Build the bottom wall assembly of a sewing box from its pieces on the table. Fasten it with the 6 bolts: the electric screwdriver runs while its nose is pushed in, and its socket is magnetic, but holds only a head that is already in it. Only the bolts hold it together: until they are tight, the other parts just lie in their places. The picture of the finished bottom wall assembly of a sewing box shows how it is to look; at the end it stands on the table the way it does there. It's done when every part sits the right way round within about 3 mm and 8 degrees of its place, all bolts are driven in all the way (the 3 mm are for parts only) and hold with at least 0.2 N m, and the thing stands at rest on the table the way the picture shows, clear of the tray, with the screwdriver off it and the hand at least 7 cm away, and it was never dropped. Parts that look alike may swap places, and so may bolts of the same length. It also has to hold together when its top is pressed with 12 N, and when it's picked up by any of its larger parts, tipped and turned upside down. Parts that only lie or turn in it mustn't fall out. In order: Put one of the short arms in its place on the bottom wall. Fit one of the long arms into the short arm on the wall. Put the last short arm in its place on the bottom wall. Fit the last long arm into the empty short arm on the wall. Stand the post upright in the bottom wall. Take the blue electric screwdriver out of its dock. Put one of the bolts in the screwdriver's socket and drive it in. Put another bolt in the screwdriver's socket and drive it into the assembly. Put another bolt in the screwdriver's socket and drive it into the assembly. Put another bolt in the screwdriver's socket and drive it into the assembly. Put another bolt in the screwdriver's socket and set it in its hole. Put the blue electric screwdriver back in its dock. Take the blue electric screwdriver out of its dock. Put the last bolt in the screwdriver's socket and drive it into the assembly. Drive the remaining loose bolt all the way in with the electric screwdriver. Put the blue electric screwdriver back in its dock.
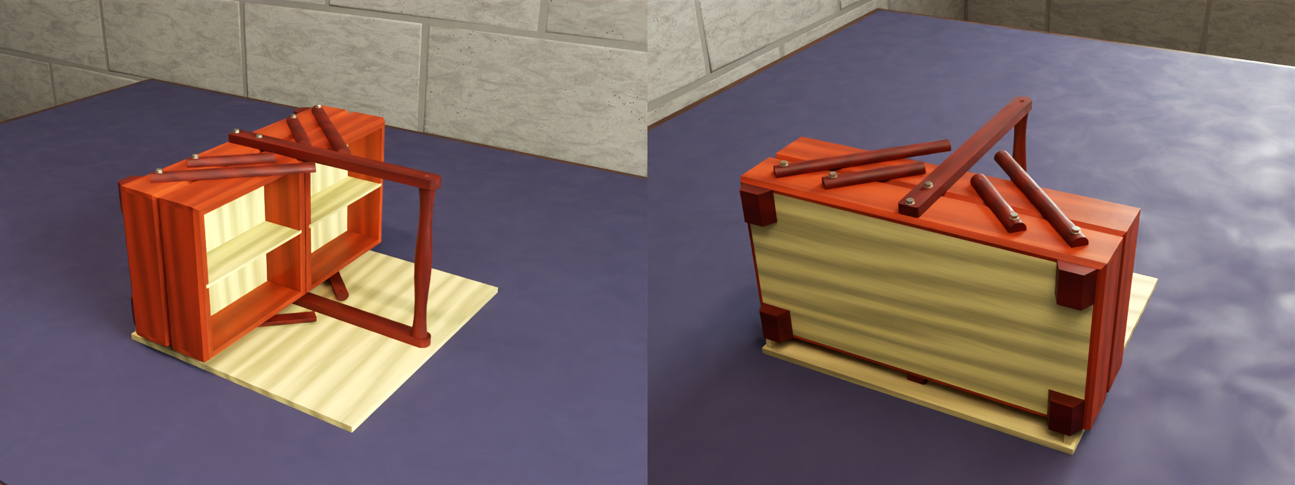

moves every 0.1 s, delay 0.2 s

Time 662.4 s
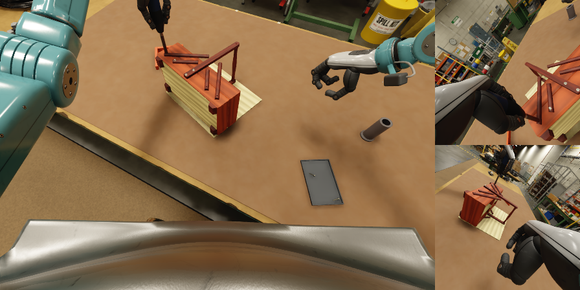C562 R568596342489599492444500583005t518533606i518562607m506544574e618571266 L457579396496599510424504435023t522483624i525443626m507446625e429552310

L500499501t495473494i496512495m498510494
L500497501t495475495i496511496m498510495
L499496501t496477495m499509495
L499494501i497511496
L499491501t496478496
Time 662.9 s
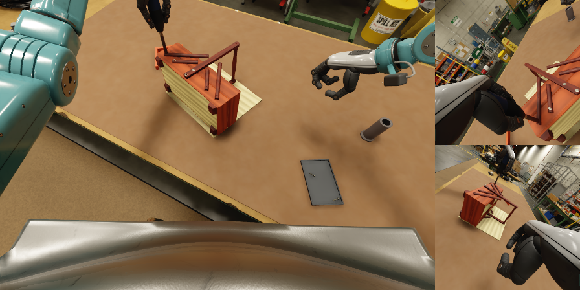C562 R568596342489599492444500583005t518533606i518562607m506544574e618571266 L457578395497600509423503436024t520483625i524443626m506446626e429552310

L500488501t496479496i498511496
L500487500
L501488499i498510496
L501487500t497480496
L500488500
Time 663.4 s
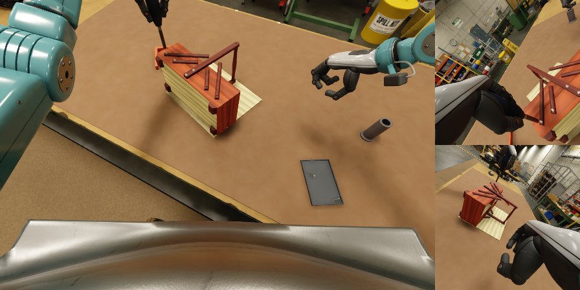C562 R568596342489599492444500583005t518533606i518562607m506544574e618571266 L457574396497599510423504436024t519483625i525443626m506445626e429550311

L500491500
L500494499
hold
L500498500
Lt498480496
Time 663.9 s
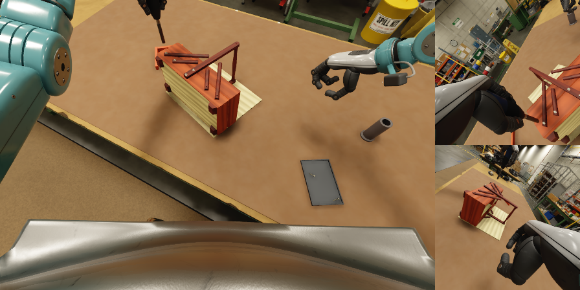C562 R568596342489599492444500583005t518533606i518562607m506544574e618571266 L457570396497599510423504436024t519483625i525443626m507445626e429547311

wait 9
Lt499480496
hold
hold
hold
hold
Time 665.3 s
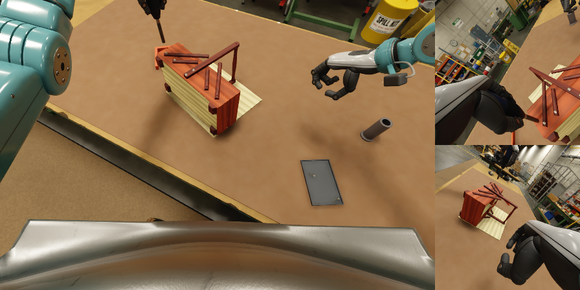C562 R568596342489599492444500583005t518533606i518562607m506544574e618571266 L457570396497599510423504436024t519483625i525443626m507445626e430547311

hold
hold
hold
hold
hold
hold
hold
hold
hold
hold
hold
Lt499480496
hold
Lm499510494
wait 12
Lt500480496
Lm499511494
hold
Lt499480496
hold
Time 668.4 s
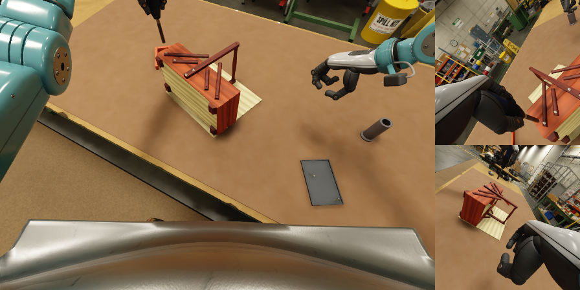C562 R568596342489599492444500583005t518533606i518562607m506544574e618571266 L457570396497599510423504436024t520483625i525443626m506445626e430547311

hold
hold
hold
hold
hold
hold
hold
Li497510496
hold
hold
hold
hold
hold
hold
hold
hold
hold
hold
hold
Lt498480497
hold
hold
Lt498480496
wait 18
Lm499511493
Li498510497
hold
Lt498481496
Li497510496
hold
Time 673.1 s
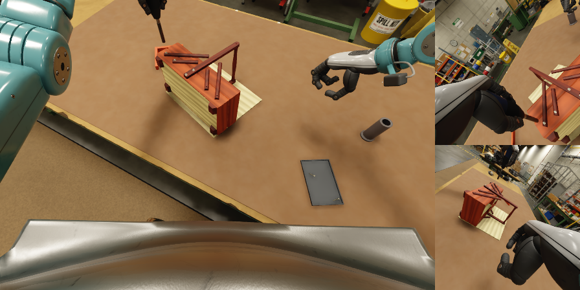C562 R568596342489599492444500583005t518533606i518562607m506544574e618571266 L457570396497599510423504436024t520483625i525442626m505445625e430547311

hold
hold
hold
hold
hold
hold
Lt498481496
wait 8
Lt498481496
hold
hold
hold
hold
hold
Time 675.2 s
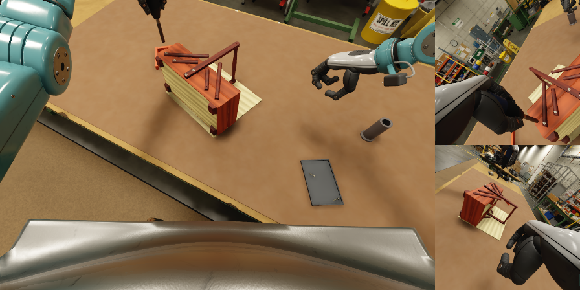C562 R568596342489599492444500583005t518533606i518562607m506544574e618571266 L457570396497599510423504436024t519483625i524442626m505445625e430547311

Lt497480496
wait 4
Lm501512493
Lt498481496
Lm500511494
Lt498480496
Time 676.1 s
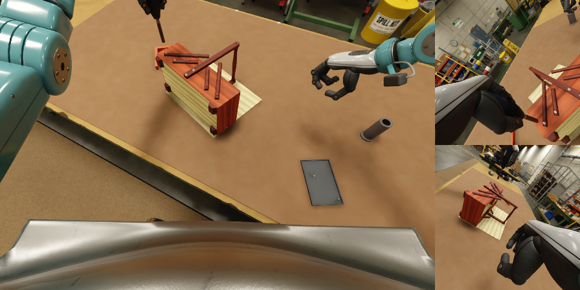C562 R568596342489599492444500583005t518533606i518562607m506544574e618571266 L457570396497599510423504436024t518483625i524442626m507445625e430547311

hold
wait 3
Lt499480496i498509497
hold
hold
hold
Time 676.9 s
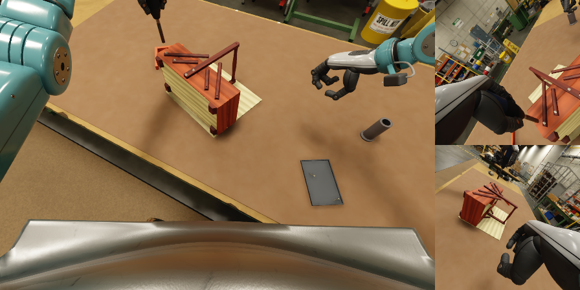C562 R568596342489599492444500583005t518533606i518562607m506544574e618571266 L457570396497599510423504436025t519483625i524442626m507445625e430547311

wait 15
Lt499480497
hold
Lt499480496m498512493
hold
hold
hold
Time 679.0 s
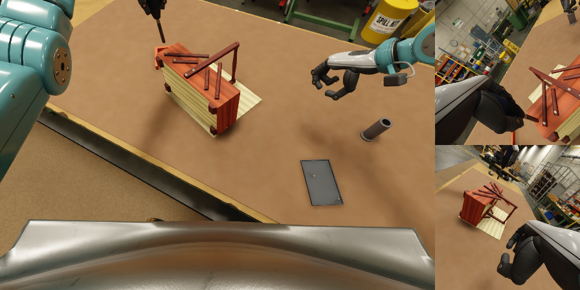C562 R568596342489599492444500583005t518533606i518562607m506544574e618571266 L457570396497599510423504436024t520483625i524442626m507445625e430547311

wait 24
Lt498481496
hold
hold
hold
hold
hold
hold
hold
hold
hold
hold
hold
hold
hold
hold
hold
hold
hold
hold
Li499509497
hold
hold
hold
hold
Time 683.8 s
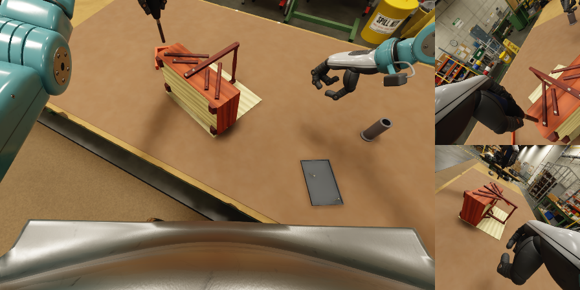C562 R568596342489599492444500583005t518533606i518562607m506544574e618571266 L457570396497599510423504436024t519483625i525442626m506445625e430547311

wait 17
Li497509497
hold
Lt499481496
hold
hold
B499499501
B496494503
B489484508
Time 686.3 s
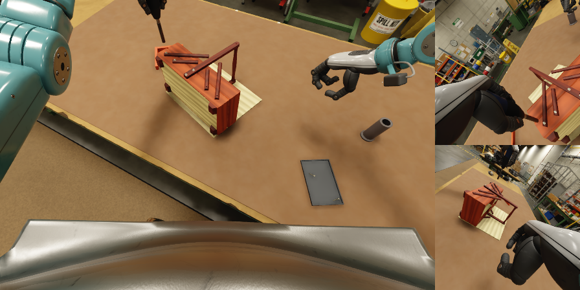C562 R568596342489599492444500583005t518533606i518562607m506544574e618571266 L457570396497599510423504436024t519483625i524442626m506445625e430547311

B482474513
B476464518
B471457522
B467452525
B466449526
